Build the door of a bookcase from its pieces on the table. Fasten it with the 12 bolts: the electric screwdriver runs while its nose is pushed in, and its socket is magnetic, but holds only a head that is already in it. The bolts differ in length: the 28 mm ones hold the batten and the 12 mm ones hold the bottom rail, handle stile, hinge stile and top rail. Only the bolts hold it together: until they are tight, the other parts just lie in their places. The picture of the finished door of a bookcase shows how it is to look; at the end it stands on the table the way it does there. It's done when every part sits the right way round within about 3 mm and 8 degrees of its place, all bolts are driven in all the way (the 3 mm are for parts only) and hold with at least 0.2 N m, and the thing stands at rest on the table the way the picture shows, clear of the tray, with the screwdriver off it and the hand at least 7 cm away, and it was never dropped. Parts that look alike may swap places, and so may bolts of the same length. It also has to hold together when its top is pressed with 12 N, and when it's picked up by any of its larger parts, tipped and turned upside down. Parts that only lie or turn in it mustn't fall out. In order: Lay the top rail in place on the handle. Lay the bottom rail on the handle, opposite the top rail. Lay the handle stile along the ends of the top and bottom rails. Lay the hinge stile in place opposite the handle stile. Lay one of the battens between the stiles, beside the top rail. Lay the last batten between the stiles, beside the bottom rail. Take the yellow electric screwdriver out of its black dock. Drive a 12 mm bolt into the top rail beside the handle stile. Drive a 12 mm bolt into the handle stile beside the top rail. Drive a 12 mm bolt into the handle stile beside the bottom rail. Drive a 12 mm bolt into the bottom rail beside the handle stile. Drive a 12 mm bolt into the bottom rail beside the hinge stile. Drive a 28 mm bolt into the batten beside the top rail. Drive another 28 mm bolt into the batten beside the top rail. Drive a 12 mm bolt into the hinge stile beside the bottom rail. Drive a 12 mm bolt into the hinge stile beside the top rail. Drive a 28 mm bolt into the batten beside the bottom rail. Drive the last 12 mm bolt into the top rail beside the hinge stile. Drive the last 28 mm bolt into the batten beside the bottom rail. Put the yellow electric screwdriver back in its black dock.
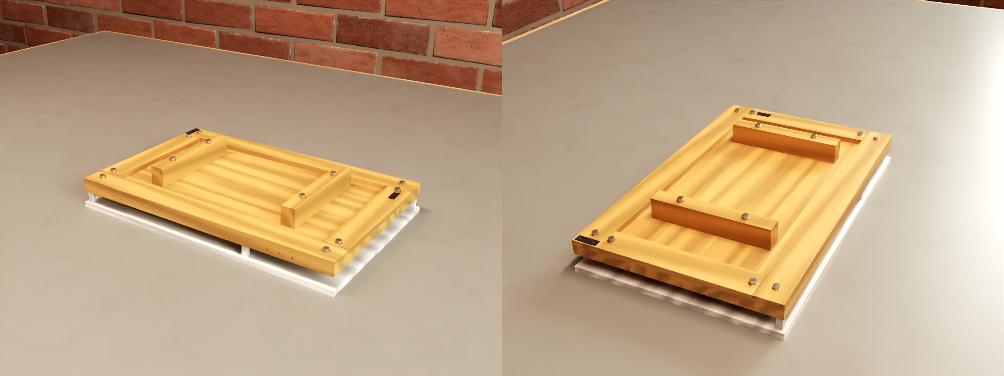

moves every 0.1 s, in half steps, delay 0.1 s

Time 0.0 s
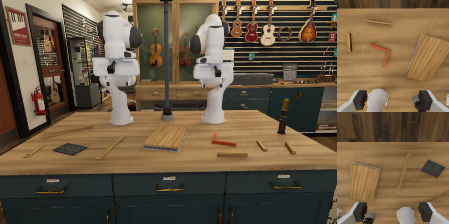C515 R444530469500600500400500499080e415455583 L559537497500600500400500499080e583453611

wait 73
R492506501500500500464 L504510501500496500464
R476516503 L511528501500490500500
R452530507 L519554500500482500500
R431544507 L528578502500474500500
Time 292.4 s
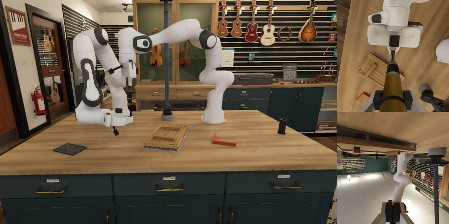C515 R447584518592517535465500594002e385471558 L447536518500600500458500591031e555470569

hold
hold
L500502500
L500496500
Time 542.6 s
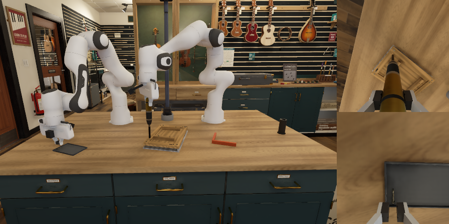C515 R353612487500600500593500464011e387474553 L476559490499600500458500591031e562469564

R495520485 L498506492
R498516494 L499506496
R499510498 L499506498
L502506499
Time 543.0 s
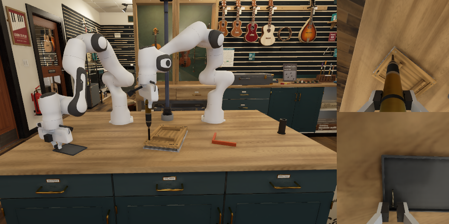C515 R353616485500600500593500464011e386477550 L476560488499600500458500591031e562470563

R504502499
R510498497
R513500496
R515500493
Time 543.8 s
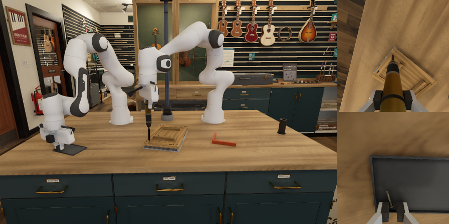C515 R356616484500600500593500464011e387477550 L476560488499600500458500591031e562470563

R499480504500494500500
R500480513500484500500
R500482521500476500500
R501482523500472500500
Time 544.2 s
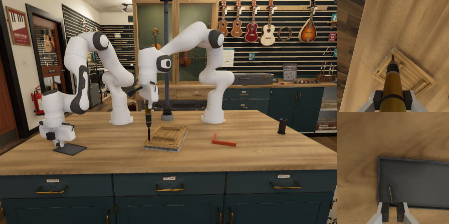C515 R356612487500600500597500474011e387474553 L476560488499600500458500591031e562470563

R500484519500476500500
hold
hold
hold
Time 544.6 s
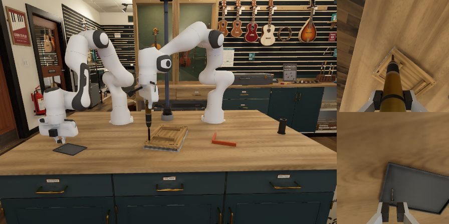C515 R356610489500600500599500485011e387472556 L476560488499600500458500591031e562470563

hold
Re448504527
hold
hold
R505500496 L502502499
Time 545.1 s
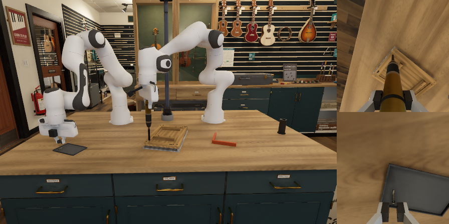C515 R356610489500600500599500485011e381472559 L476560488498600500458500591031e562470563

L500500500
R502500499 L500496500
hold
L500494500
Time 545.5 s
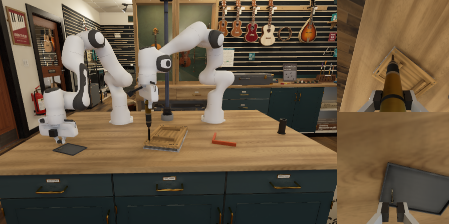C515 R356610489500600500599500484011e380472559 L476560488499600500458500591031e562470563

R500500500
L500498500
L500502500
L500504500
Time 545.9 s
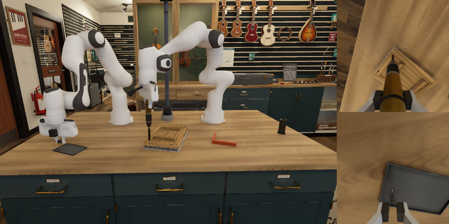C515 R356610489500600500599500484011e380472559 L476560488499600500458500591031e562470563

L500504500
hold
hold
hold
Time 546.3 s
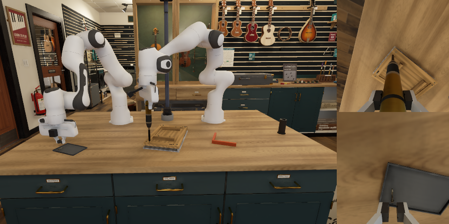C515 R356610489500600500599500484011e380472559 L476561488499600500458500591031e562470563

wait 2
L500502500
L500506500
L500508500
L500504500
L500506500
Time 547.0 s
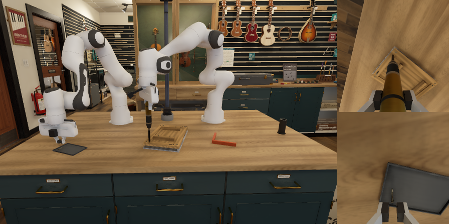C515 R356610489500600500599500484011e380472559 L476562488499600500458500591031e562471563

L500508500
L500510500
hold
hold
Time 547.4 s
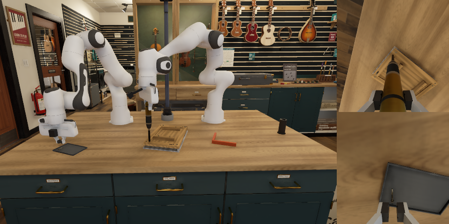C515 R356610489500600500599500484011e380472559 L476563488499600500458500591031e561471562

L503508501
L503510501
hold
L500510500
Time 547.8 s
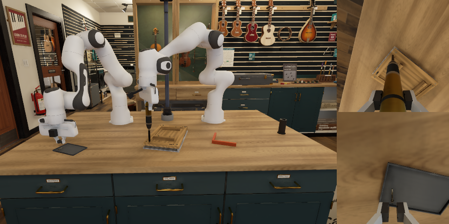C515 R356610489500600500599500484011e380472559 L476563488499600500458500591031e561471563

hold
hold
hold
hold
